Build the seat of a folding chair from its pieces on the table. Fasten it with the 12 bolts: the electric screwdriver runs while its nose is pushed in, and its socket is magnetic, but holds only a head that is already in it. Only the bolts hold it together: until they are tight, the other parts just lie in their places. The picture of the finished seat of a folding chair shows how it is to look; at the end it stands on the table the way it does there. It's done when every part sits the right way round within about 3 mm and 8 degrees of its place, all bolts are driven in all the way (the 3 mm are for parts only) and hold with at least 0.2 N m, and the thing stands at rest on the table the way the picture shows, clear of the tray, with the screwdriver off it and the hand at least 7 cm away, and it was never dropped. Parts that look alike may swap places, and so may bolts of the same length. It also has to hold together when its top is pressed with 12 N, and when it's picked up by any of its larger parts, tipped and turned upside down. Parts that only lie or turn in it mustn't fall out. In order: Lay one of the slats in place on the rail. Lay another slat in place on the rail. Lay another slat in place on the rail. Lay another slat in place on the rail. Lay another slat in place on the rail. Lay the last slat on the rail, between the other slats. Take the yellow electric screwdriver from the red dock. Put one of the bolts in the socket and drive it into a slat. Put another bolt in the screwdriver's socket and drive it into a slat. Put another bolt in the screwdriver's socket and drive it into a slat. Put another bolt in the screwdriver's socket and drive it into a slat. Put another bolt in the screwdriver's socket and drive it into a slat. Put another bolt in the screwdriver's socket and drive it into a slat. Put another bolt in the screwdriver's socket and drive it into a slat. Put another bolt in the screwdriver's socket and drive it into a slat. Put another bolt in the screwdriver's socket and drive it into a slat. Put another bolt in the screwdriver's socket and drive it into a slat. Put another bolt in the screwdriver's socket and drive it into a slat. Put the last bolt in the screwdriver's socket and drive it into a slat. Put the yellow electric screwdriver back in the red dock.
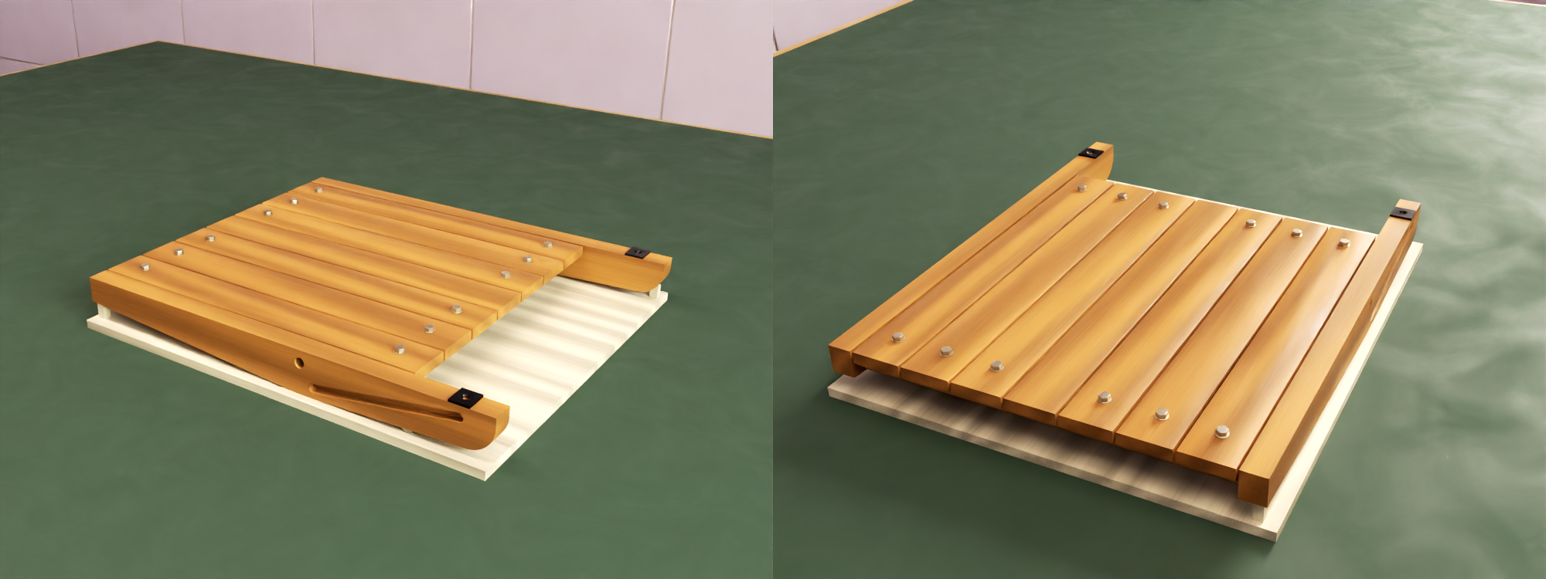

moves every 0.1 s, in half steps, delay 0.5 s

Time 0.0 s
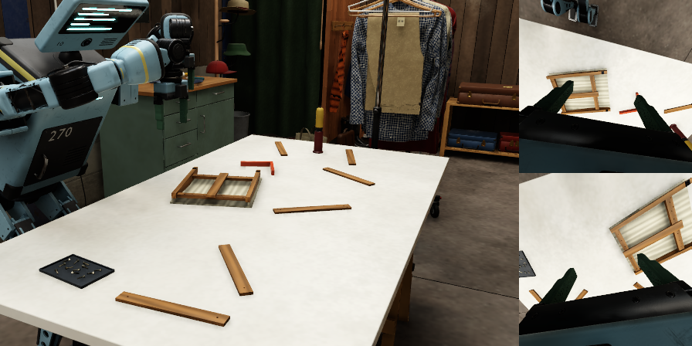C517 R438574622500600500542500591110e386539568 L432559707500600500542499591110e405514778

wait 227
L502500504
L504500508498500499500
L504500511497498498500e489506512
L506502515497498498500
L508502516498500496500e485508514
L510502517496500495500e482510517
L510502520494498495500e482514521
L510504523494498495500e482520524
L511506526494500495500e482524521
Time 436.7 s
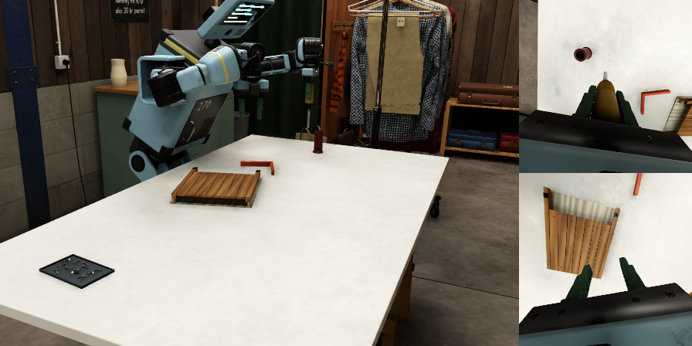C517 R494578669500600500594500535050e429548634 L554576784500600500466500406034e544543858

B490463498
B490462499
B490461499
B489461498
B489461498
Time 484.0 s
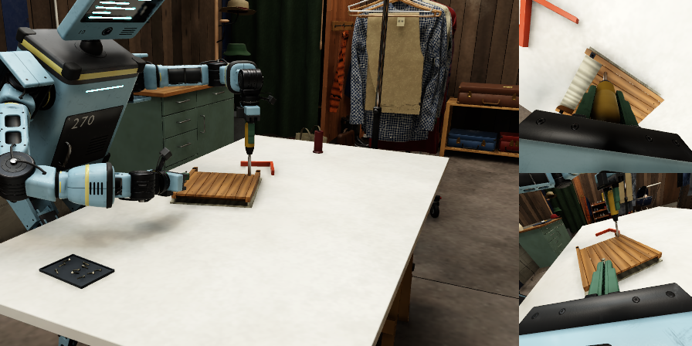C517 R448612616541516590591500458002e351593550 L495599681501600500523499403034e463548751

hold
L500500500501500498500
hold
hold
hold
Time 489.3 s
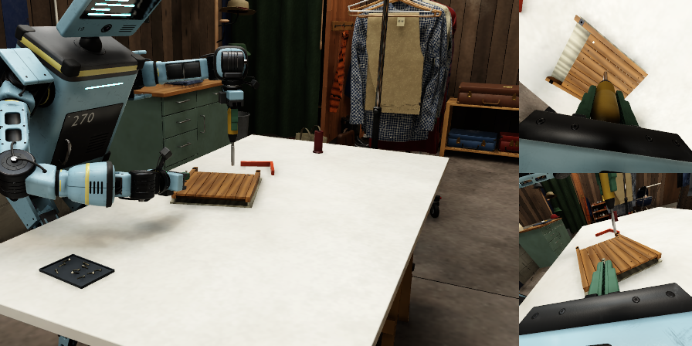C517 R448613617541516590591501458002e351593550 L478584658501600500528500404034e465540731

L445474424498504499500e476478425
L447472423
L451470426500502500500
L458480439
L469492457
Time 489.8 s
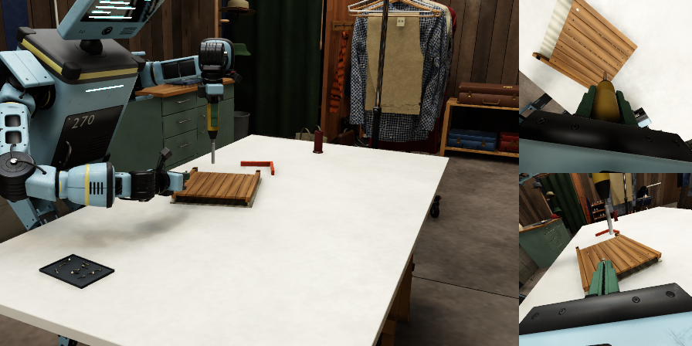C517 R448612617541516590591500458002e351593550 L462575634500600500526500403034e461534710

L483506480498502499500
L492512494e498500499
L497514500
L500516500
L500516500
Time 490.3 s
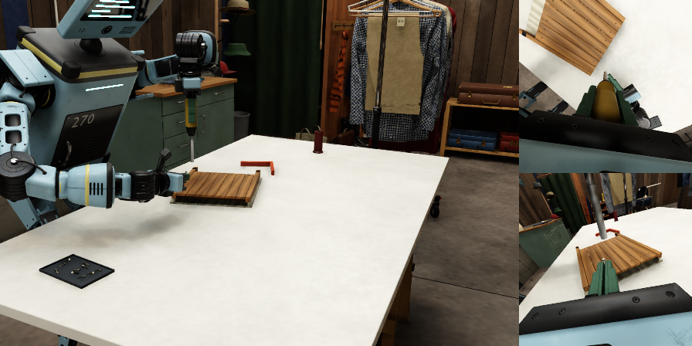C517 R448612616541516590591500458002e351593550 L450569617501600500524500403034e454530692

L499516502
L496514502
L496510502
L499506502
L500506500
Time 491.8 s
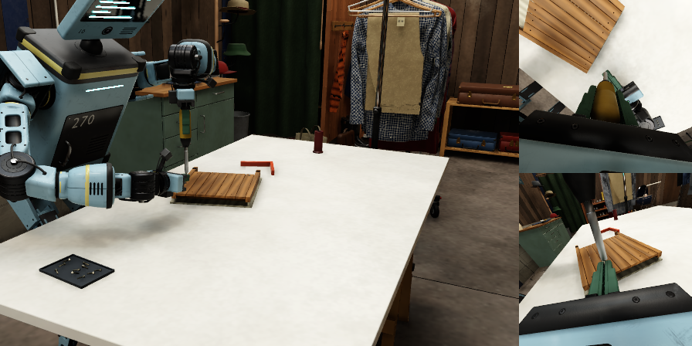C517 R448613616541517589591500458002e351593550 L448578616500600499523499403034e455534692

L500504500
L498498499
L498496499
hold
L501502498497500500500
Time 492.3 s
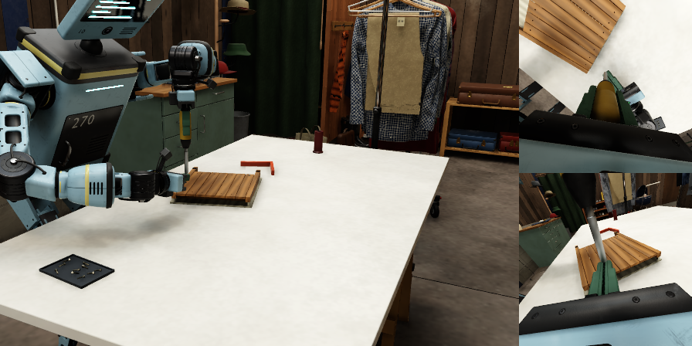C517 R448612616542516589590500457000e350593550 L448578616500600500523500403034e455534692

hold
hold
L498502499
hold
hold
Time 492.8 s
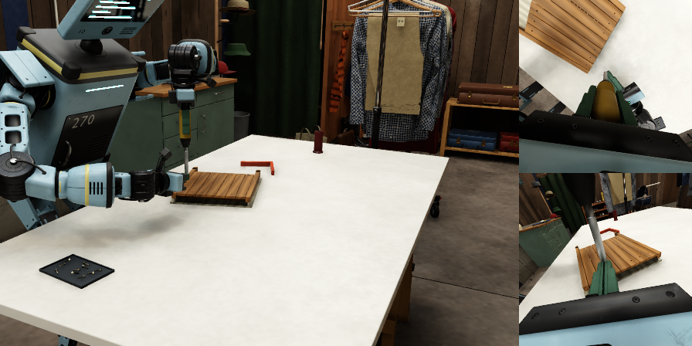C517 R448612616542516589591500458001e351593550 L448577616501600501523500403034e455534692

hold
hold
L500500497
L498490499
R500500500500500500500 L500498500500500500500
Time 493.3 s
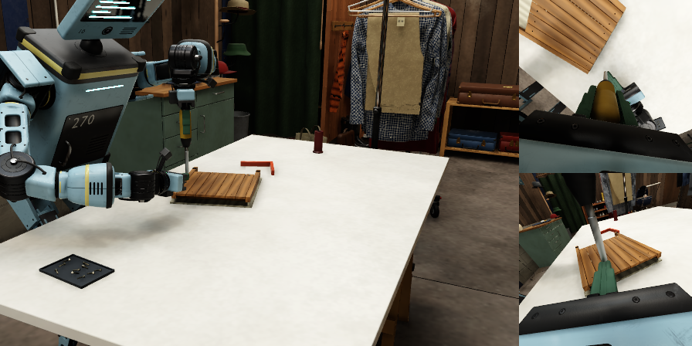C517 R448612616541516590591500458000e351593550 L448578616501600501523501403034e455534692

hold
hold
hold
hold
hold
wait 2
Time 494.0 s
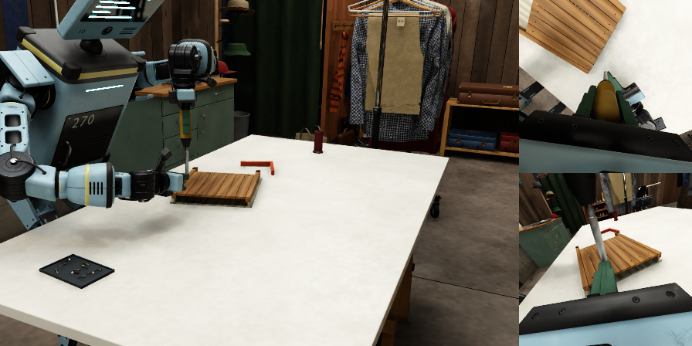C517 R448612616541516590591500458000e351593550 L448577616501600501523501403034e455534692

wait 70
R498500496
R492498484
R488496476
R490494477
R493496482
hold
hold
hold
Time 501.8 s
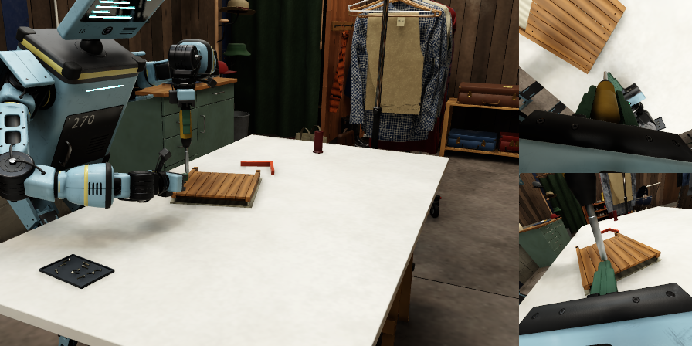C517 R447612614542516590591500458000e349592549 L448578616501600501523501403034e455534692

hold
hold
hold
hold
hold
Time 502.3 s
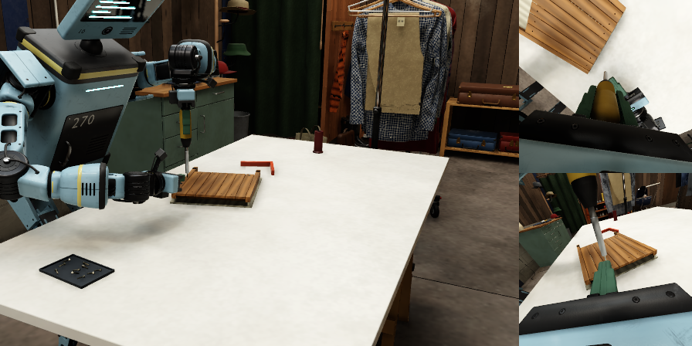C517 R446611611541516590591500458000e348592548 L448578616501600501523501403034e455534692

hold
hold
hold
hold
hold
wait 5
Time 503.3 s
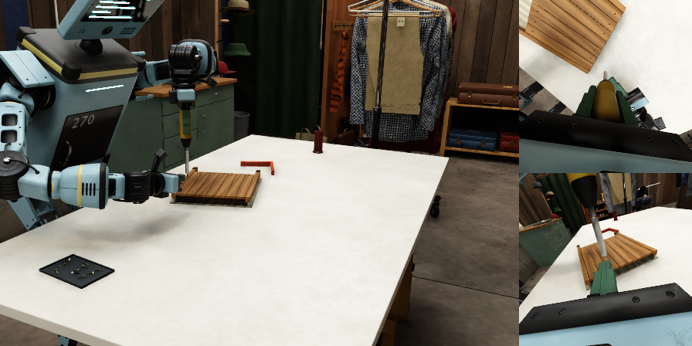C517 R446611611541516590591500458000e348592548 L448578616501600501523501403034e455534692

hold
hold
hold
hold
hold
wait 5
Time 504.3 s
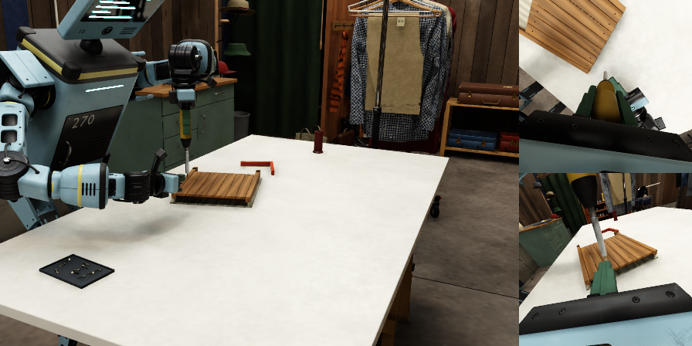C517 R446611611541516590591500458000e348592548 L448578616501600501523501403034e455534692

hold
hold
hold
hold
hold
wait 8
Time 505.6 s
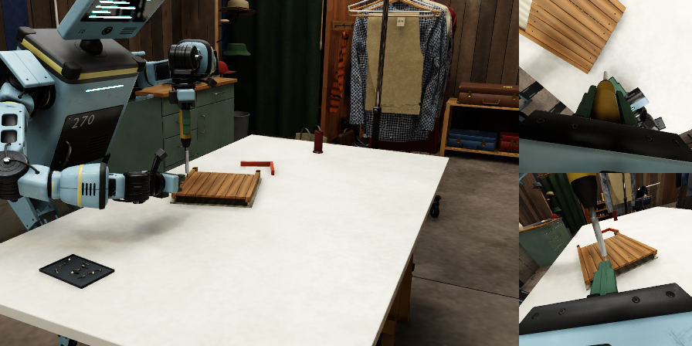C517 R446611611541516590591500458000e348592548 L448578616501600501523501403034e455534692

hold
hold
hold
hold
hold
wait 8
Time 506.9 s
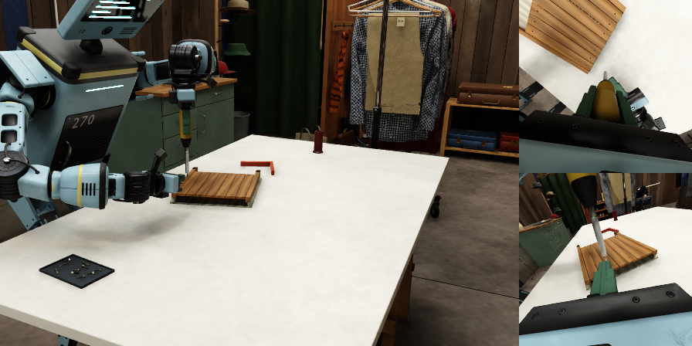C517 R446611611541516590591500458000e348592548 L448578616501600501523501403034e455534692

hold
hold
hold
hold
hold
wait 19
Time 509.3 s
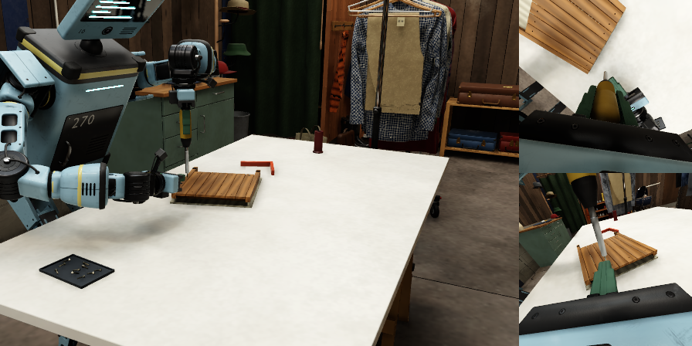C517 R446611611541516590591500458000e348592548 L448578616501600501523501403034e455534692

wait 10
R500500500500500500515
hold
hold
hold
hold
hold
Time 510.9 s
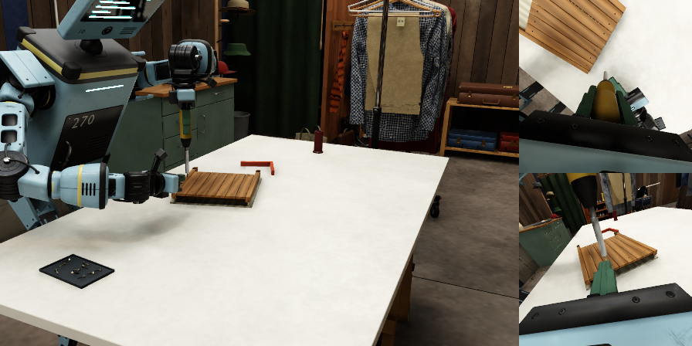C517 R446611611541516590591500458000e348592548 L448578616501600501523501403034e455534692

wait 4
L499492502
L500474503
R496498495 L506464512
R488494479 L521478538
R477496458495500504500 L537500565
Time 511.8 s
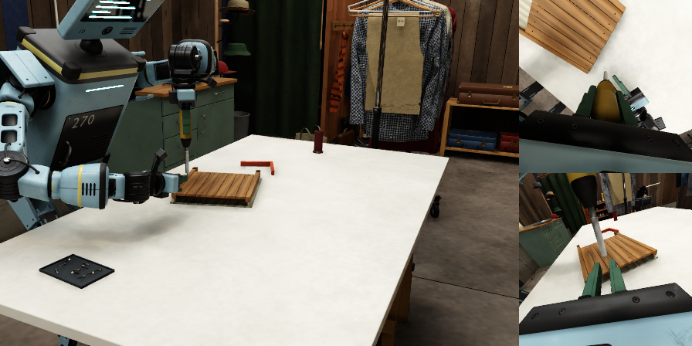C517 R446611611541516590591500458015e348592548 L448578616501600501523501403034e455534692

R462506437483500512500 L546512579e535510581
R450514420473502520503 L549518584
R440522413468502523500 L550522590500500500500
R437528413465502524495 L551526593e521520596
R440526413465504524500 L551524588
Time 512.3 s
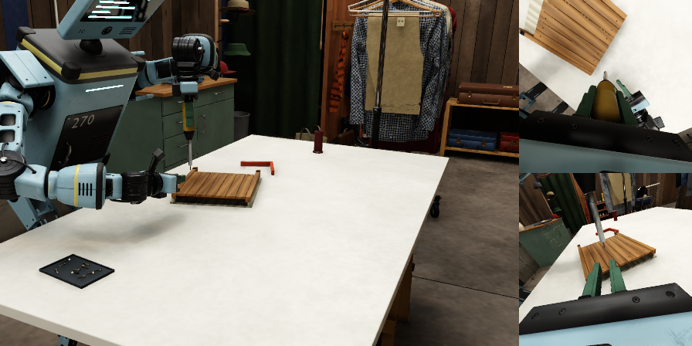C517 R443611606541518589591501458015e345590546 L453573624501600501523500403034e458533699

R443524413465504524494 L549524584499500502500
R441524411465504524504 L548526586
R443516410465504524500 L550520587e499512584
R445512409465506524500e472464487 L547520587
R445512409465506524500 L545518583
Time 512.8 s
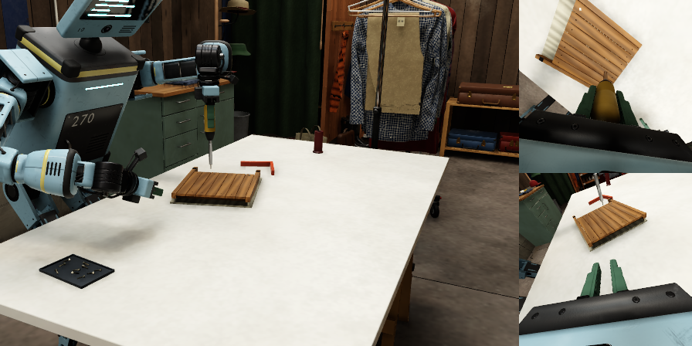C517 R428616583537551578589506454018e332574538 L467579648501600500523500403034e464537724

R448510406463506523500 L545512573
R443526410462506524500 L537520560
R445522407462506521500 L526510539
R442520407463506520503 L515502524
R441516409463508520500 L507500510
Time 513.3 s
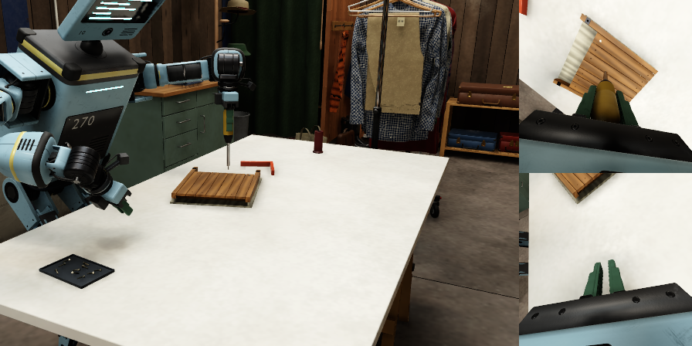C517 R413620558526580554584508447012e322564535 L480586672501600499523499403034e463542747

R443512413463508520497
R450510423467508518500
R458508436473506512500e490488500
R468506456481504508500
R480502473488502506500
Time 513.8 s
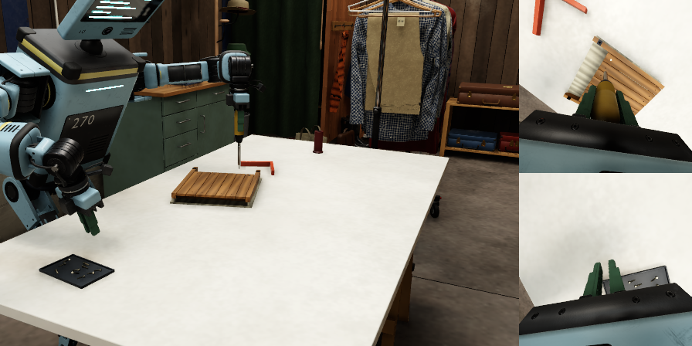C517 R397626533511597522579505439015e316560535 L486589682500600500523500403034e462544754

hold
hold
hold
hold
hold
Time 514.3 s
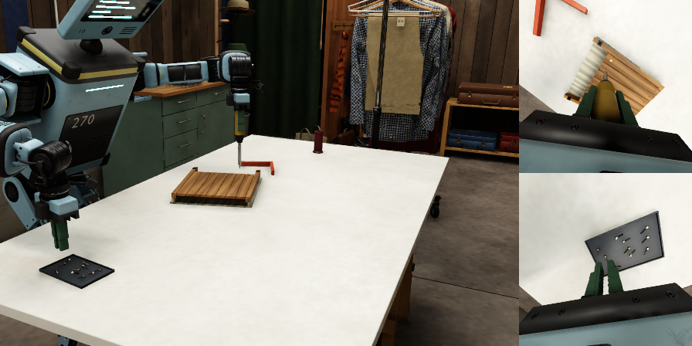C517 R387628518500600500576500435009e313558535 L486589682500600500523500403034e462544754

hold
hold
hold
hold
hold
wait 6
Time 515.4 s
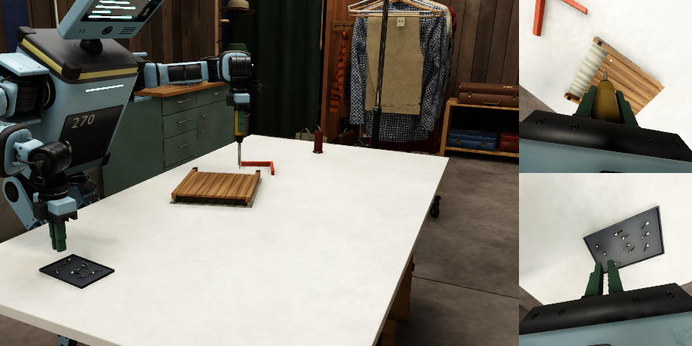C517 R387628518500600500576500435009e313558535 L486589682500600500523500403034e462544754

hold
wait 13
R498506499 L500502500
R497522498 L503512502
R497536498 L503518502
R495540496 L502518501
